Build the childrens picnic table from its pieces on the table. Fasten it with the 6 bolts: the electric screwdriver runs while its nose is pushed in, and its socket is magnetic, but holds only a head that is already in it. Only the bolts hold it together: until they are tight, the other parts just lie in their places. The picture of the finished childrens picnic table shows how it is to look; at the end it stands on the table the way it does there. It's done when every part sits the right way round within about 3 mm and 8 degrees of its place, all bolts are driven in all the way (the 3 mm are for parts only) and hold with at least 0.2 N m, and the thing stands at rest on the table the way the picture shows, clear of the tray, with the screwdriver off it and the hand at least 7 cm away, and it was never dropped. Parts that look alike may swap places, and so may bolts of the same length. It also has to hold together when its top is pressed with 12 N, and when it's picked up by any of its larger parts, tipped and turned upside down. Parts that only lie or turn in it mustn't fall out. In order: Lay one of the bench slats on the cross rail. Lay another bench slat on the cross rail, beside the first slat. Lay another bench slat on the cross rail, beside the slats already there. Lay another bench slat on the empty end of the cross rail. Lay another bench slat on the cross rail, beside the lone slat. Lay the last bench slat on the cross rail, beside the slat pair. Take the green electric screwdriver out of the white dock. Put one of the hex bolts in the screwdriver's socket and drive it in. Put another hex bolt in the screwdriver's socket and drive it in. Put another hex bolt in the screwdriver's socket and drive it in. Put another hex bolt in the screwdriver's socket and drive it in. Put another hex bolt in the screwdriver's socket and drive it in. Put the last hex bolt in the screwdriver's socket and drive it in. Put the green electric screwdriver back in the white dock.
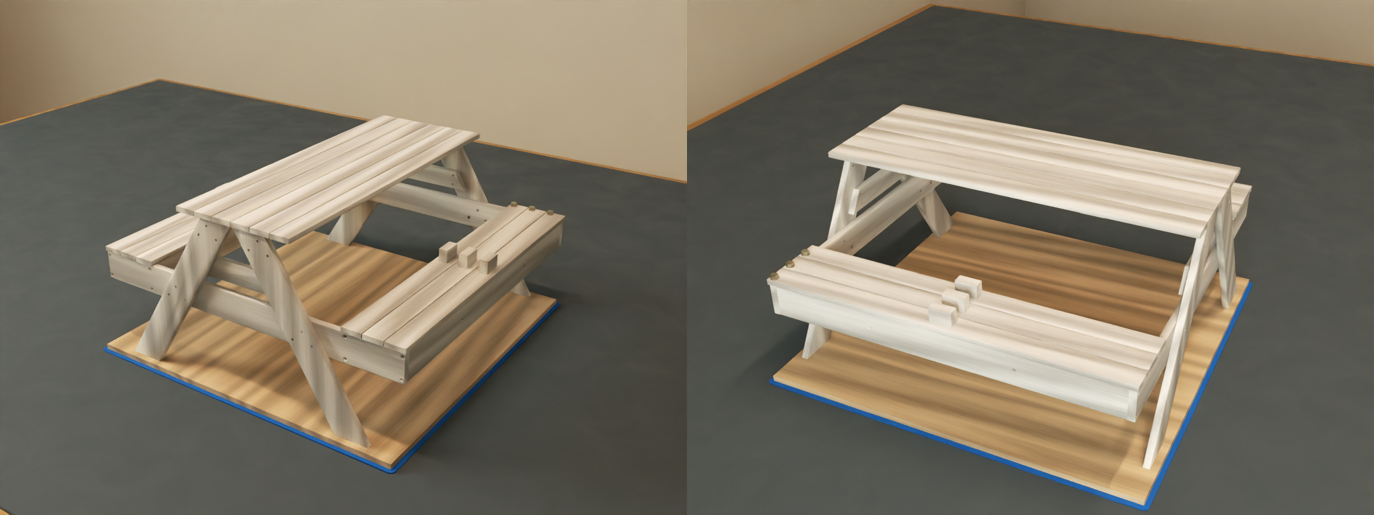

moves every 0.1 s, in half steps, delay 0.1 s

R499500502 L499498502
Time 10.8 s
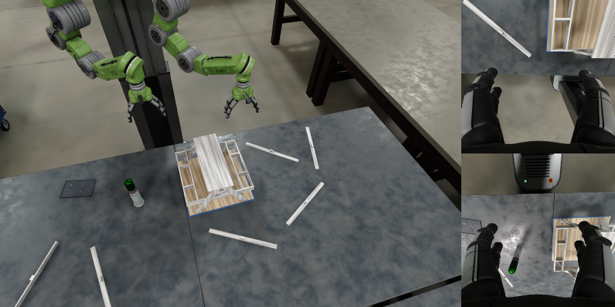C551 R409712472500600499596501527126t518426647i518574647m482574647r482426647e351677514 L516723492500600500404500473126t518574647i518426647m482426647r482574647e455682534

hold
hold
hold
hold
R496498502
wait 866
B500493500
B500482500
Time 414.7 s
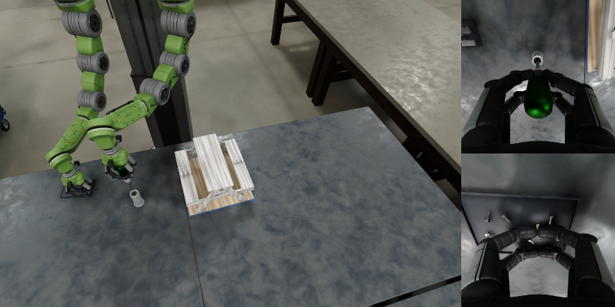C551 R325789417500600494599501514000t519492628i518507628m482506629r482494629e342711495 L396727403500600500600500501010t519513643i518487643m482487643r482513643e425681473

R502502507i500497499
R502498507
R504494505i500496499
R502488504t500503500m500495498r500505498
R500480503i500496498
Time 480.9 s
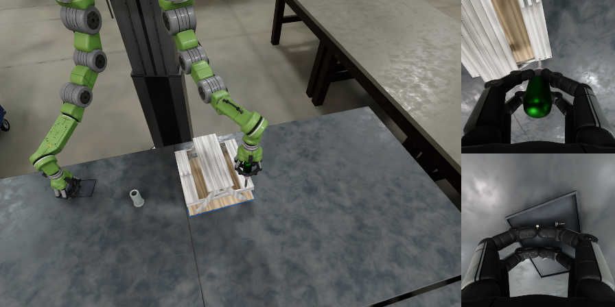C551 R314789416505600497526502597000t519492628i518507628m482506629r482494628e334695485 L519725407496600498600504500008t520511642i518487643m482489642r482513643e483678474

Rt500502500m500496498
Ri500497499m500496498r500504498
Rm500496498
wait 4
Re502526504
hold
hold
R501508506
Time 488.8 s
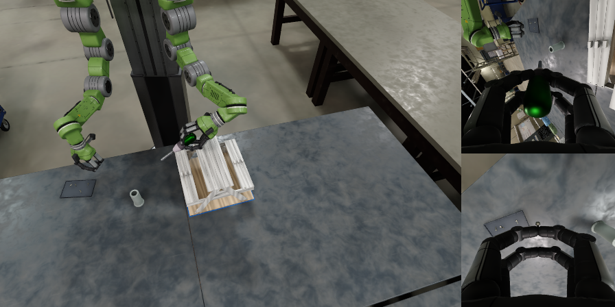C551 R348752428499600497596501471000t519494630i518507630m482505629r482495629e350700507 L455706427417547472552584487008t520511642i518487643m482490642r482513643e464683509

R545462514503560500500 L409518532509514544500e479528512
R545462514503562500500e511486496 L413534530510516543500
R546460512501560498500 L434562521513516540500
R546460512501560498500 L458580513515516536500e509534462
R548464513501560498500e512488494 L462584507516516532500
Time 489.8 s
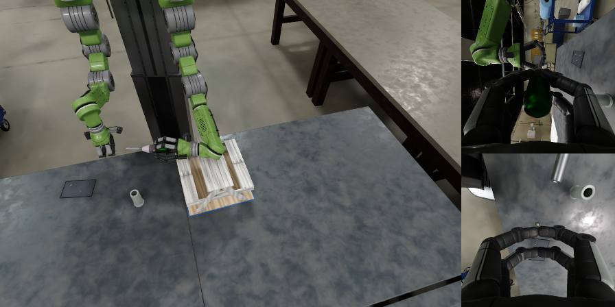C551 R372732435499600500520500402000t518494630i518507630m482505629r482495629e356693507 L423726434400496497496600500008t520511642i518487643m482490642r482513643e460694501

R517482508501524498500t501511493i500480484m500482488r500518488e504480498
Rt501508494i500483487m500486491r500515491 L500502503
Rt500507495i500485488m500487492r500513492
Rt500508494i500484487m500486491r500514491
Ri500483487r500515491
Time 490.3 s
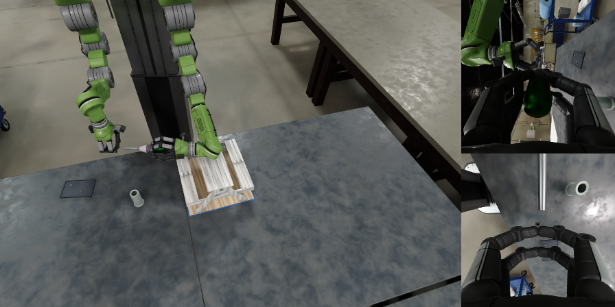C551 R376729437500600500500500400000t519494630i518507630m482505629r482495629e357690507 L421727435400496497496600501008t520511642i518487643m482490642r482513643e459695502

Rt500509494i500483486m500485490r500515490
Rt500510494i500482486m500484489r500516489
Rt500510493i500481485
Rt500511493i500481484m500483488r500517488
Ri500480483m500482487r500518487
Rt500512492i500479483r500519487
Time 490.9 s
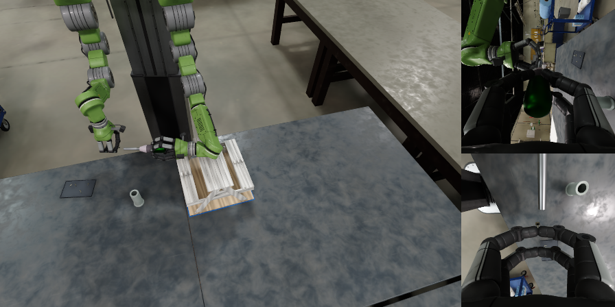C551 R376729437500600500500500400000t519494630i518507630m482505629r482495629e357690507 L421727435400497497497600501008t520511642i518487643m482490642r482513643e459695502

Ri500479482m500481486r500519486
Rt500512491i500478481m500480485r500520485
Rt500513491
Ri500477480m500479484r500521484
Rt499514490i500476479m500478483r500522483
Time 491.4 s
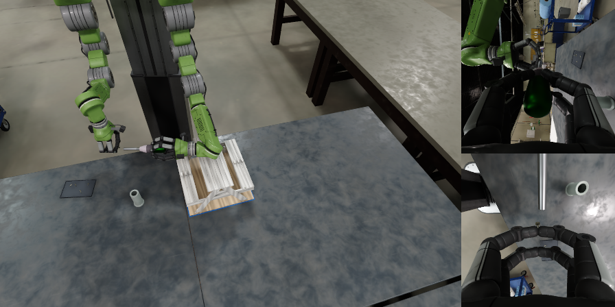C551 R376729437500600500501500400000t519494630i518507630m482505629r482495629e357690507 L421727435400497497497600501008t520511642i518487643m482490642r482513643e459695502

hold
Rm500478482
hold
hold
Rt501512491i500478481m500480485r500520485
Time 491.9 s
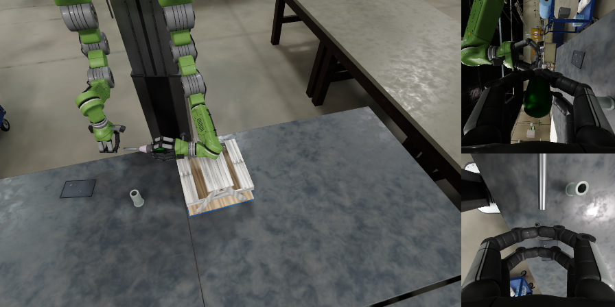C551 R376729436500600500501500400000t518494630i518507630m482505629r482495629e357690507 L421727435400497497497600501008t520511642i518487643m482490642r482513643e459695502

Rt501510494i500481485m500483489r500517489
Rt501508496i500484488m500487492r500513492
hold
Rt500508495i500484487m500486491r500514491
Rt500509494i500483486m500485490r500515490
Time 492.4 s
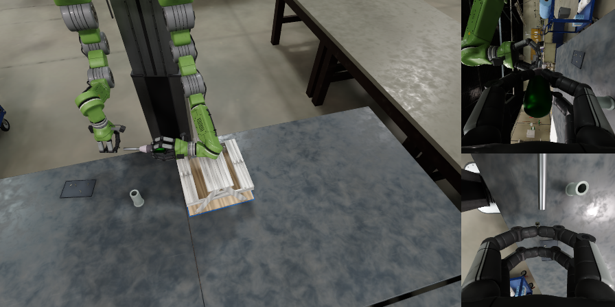C551 R376729436500600500501500400000t519494630i518506630m482505630r482495630e357690507 L421727435400497497497600501008t520511642i518487643m482490642r482513643e459695502

Ri500482486
Rt500510494i500482485m500484489r500516489
Rt500510493i500481484m500483488r500517488
Rt500511493r500518488
Rt500511492i500480483m500482487r500518487
Rt500512492i500479482m500481486r500519486
hold
Rt500513491i500478481m500480485r500520485
Ri500477480r500521485
Ri500477479m500479484r500521484
Rt500514490i500476478m500478483r500522483
Rm500478482
Rr500523482
L492498507499500502500
L486500512500498503500
L479500514500498503500
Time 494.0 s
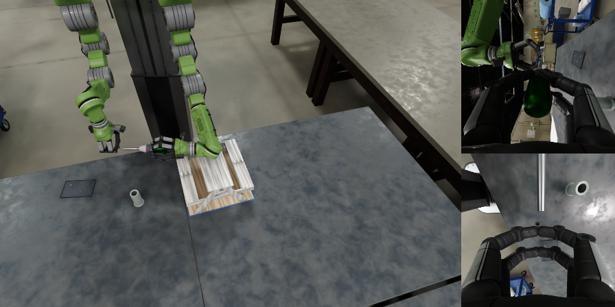C551 R376729436500600500501500400000t519494630i518507630m482505629r482495629e357690507 L420727435400496497496600500008t520511642i518487643m482490642r482513643e459695502

L478500513500498503500
L481498508
Ri500475477 L488498506
L494496501499500502500
L494498501
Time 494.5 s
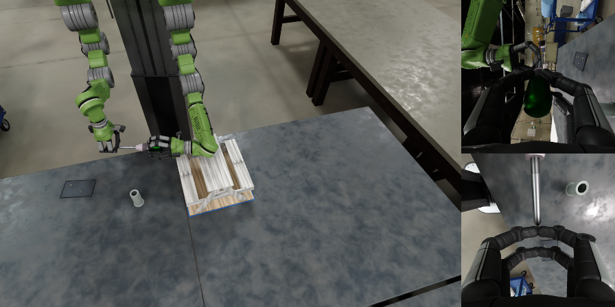C551 R376729437500600500501500400000t519494630i518506630m482505629r482495629e357690507 L416727437400495495495600501008t520511642i518487643m482490642r482513643e457696506

L494498501512500501500
R500498503 L493496502527500500500
L495496504537500500500
L496498502540502500500
L496498502542502501500
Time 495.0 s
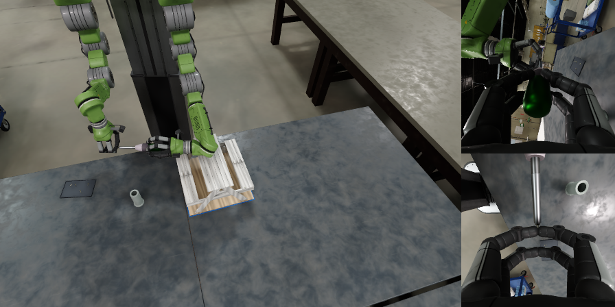C551 R376728436500600500500500400000t519494630i518506630m482505629r482495629e357690507 L416727437400495494494598519008t520511642i518487643m482490642r482513643e457696506

L496498502540500503500
L495498504539500502500
L496498505540500500500
L496496505540500500500
L496498505540500500500
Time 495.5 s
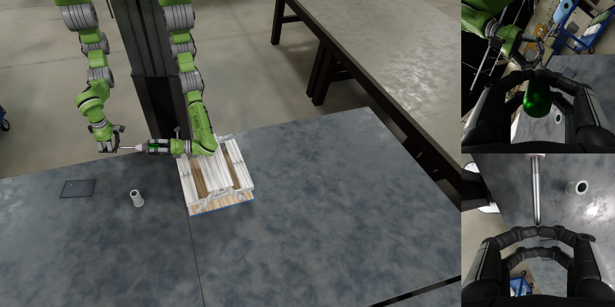C551 R376729436500600500500500400000t519494630i518506630m482505629r482495629e357690507 L416727437400497493494585552008t520511642i518487643m482490642r482513643e457694506

L496496502539502502500
L496496502540502503500
L496496499540500503500
L496498499540500500500
L496500502540502500500
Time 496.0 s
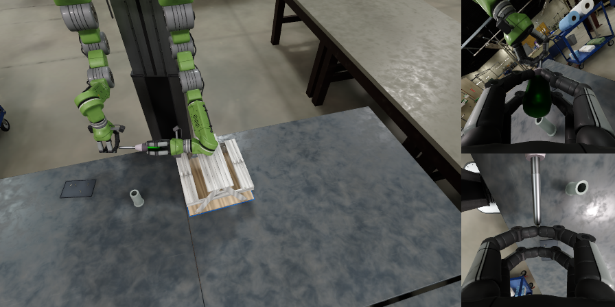C551 R376728436500600500501500400000t519494630i518506630m482505629r482495629e357690507 L416727436400499492493562578008t520511642i518487643m482490642r482513643e457692506

L498500503539502502500e503486490
L498500503539500502500
L498498503539500502500
L498498503540500500500e498502503
L498494503540500500500
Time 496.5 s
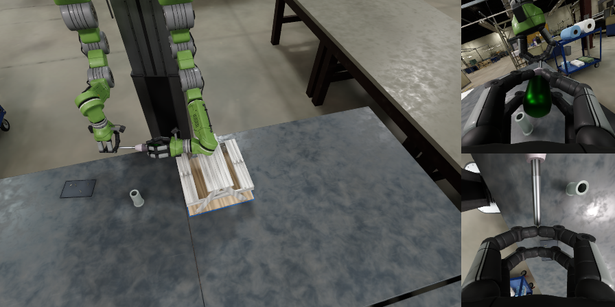C551 R376729436500600500500500400000t519494630i518506630m482505629r482495629e357689507 L416727436400500493494532595008t520511642i518487643m482490642r482513643e457689505

L498496503540500500500
L498496503539500502500
L497498500539500502500e501500496
L497498500537500500500
L499496502526502502500e500506500
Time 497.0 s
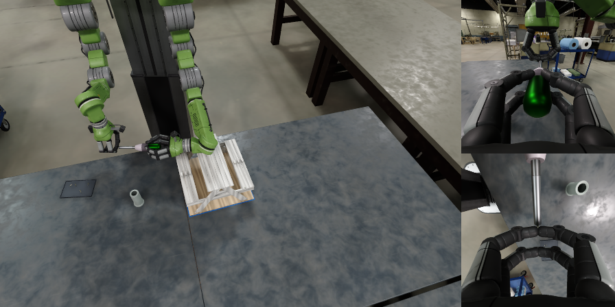C551 R376729436500600500501500400000t519494630i518506630m482505629r482495629e357690507 L415727436400502494494497600008t520511642i518487643m482490642r482513643e457689505

L498496503512500501500
hold
hold
hold
hold
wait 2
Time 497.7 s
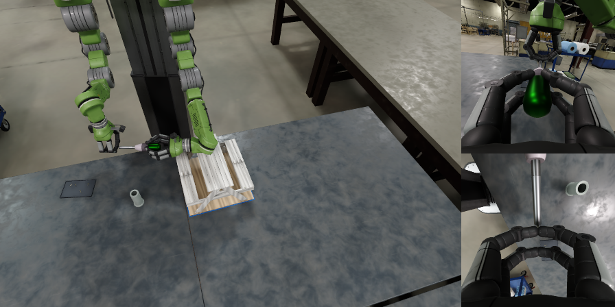C551 R376728436500600500501500400000t519494630i518506630m482505629r482495629e357690507 L415727437400503494494489599008t520511642i518487643m482490642r482513643e457690506

hold
hold
Ri501475477
Ri501475477
Ri501475477
Ri501475477
Ri501475477
Ri501475477
Ri501475477
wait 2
Rt500514491
Ri501475476
Ri501475476
Ri501475476
Ri501475476
Ri501475476
Ri501475476
Ri501475476
Ri501475476
Ri501475476
Ri501475476
Ri501475476
Ri501475476
Ri501475476
Ri501475476
Ri501475476
Ri501475476
Ri501475476
Ri501475476
Ri501475476
Ri501475476
Ri501475476
Ri501475476
Ri501475475
Rt500510494i501480483m500482488r500518488
Rt500504498i500492495m500493496r500507496
Rt500499500i500501500m500500501r500500501
Rt500498500m500501500r500499500
Rt500498500i500502500m500501500r500498500
Rt500497500i500503500m500502499r500498499
Rt500497500i500504500m500502499r500498499
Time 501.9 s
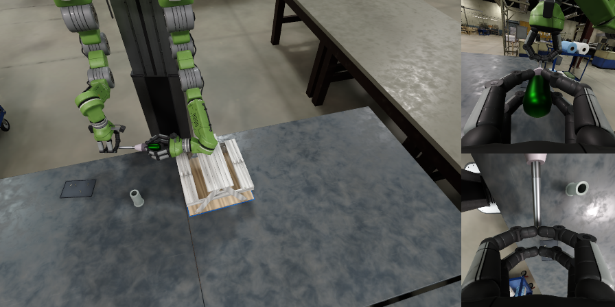C551 R376728437500600500501500400000t519493630i518507630m482507631r482493630e357690507 L415727437400503494494489599008t520511642i518487643m482490642r482513643e457690506

Rm500502499
Rt500498500m500503500r500497500
hold
Rt500498501i500502501m500504501r500496501
Rt500497501i500503501m500504501r500496501
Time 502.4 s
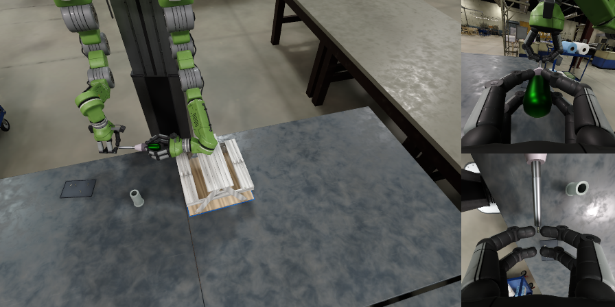C551 R376729437500600500501500400006t519489630i518511630m482510630r482489630e357690507 L415727437400503494494489599008t520511642i518487643m482490642r482513643e457690506

Rt500497500i500503500
Ri500502500
hold
Rm500501500
L500498503
L504498501
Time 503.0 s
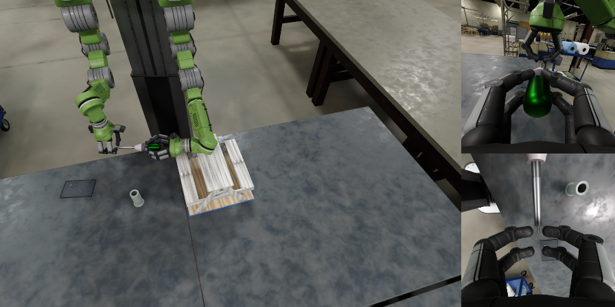C551 R376729436500600500501500400012t519486630i518514631m482514631r482486631e357690507 L415727437400503494494489599008t520511642i518487643m482490642r482513643e457690506

R496498502e499492502 L510498503
R493498502 L519498502
R490498503 L525496504
R488500503 L529498504
R486500502500498500500t500501500i500499499m500499499r500501499 L530498503e512508494
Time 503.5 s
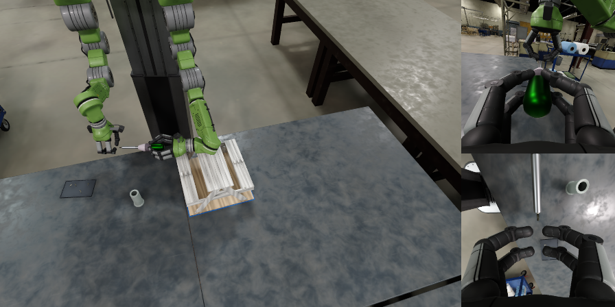C551 R375728437500600500500500400012t519486630i518514631m482514631r482486631e356689508 L420727437400502494494489599008t520511642i518487643m482490642r482513643e458689505

R480510497500486500500i500499500m500499500r500501500e494498501 L520498503
R473522492499470502500
R465530486499454502500 L499496502
R459538484499444502500 L496496502498502499500
R454540481499440502500 L497474500492502494500
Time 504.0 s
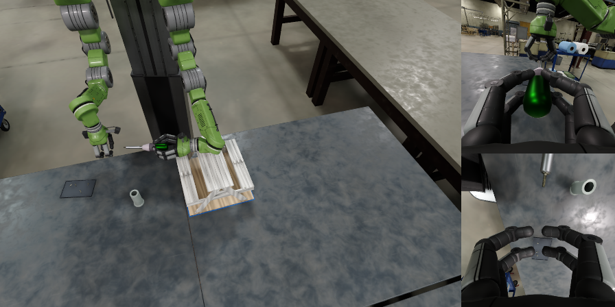C551 R368734434499600500524501403011t519487630i518513630m482514631r482487631e355689508 L423727437400503494494489599008t520511642i518487643m482490642r482513643e460689504

R454540481498440503500 L498450499484500488500
R456542482498440503500 L506426499475502484500
R455542484496440502500 L518414496468504479500
R455540484496438502500 L546424492465506474500
R456540482496438502500 L572444487464508471500
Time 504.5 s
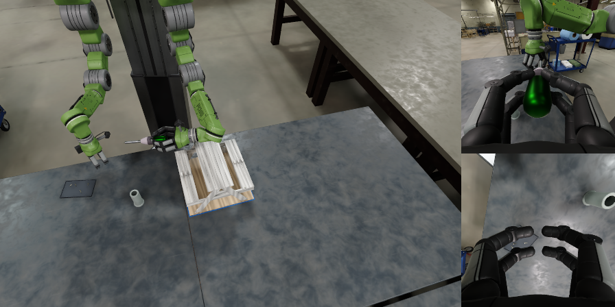C551 R357745429498600498571500429010t519487630i518513631m482513631r482487631e352692506 L426712436401516494495509600008t520511642i518487643m482490642r482513643e458684508

R457540480496440502500 L589468481466510469500
R457542480497440500500 L592484477466512469500
R457544480497438500500e488498486 L591492475467514468500
R454544481496438502500 L590492477469514464500
R453542480496440502500 L588492483470516463500
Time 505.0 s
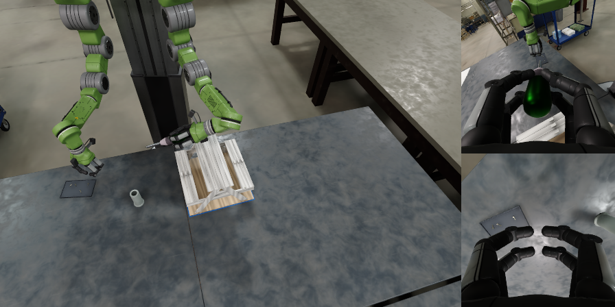C551 R346756423499600495597500477010t519487630i518513631m482513631r482487631e350693503 L448707430409541495511537592008t520511642i518487643m482490642r482513643e465677502

R453542482497440500500 L584494485470516463500
R454540481496440499500 L582494484473518462500e528468469
R454542481496438499500 L582494481475520464500
R453542480496438499500 L583494479478522463500e528466466
R456544479496440499500 L580498480479524462500e524474468
